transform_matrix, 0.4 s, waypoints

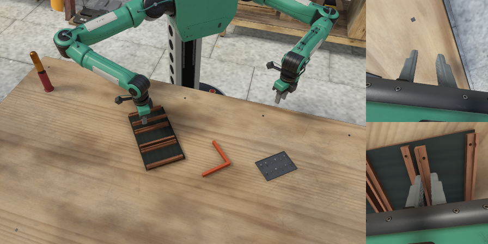R 432 -441 61, 0 0 -100, -100 5 0, 13. L 604 149 122, 0 1 -100, -26 97 1, 31. Base. Camera 1315 -635 1122, -58 25 -77, 39 92 0
right matrix: -0.051 -0.999 -0.001 0.432 -0.999 0.051 0.001 -0.441 -0.001 0.001 -1.000 0.061; gripper: 0.013
left matrix: -0.965 -0.262 -0.005 0.604 -0.262 0.965 0.006 0.149 0.003 0.007 -1.000 0.122; gripper: 0.031
base: 0.000 0.000 0.000

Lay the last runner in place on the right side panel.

right matrix: -0.048 -0.999 -0.002 0.430 -0.999 0.048 0.003 -0.440 -0.003 0.002 -1.000 0.029; gripper: 0.000
left matrix: -0.965 -0.262 -0.004 0.604 -0.262 0.965 0.005 0.149 0.003 0.006 -1.000 0.122
base: 0.000 0.000 0.001
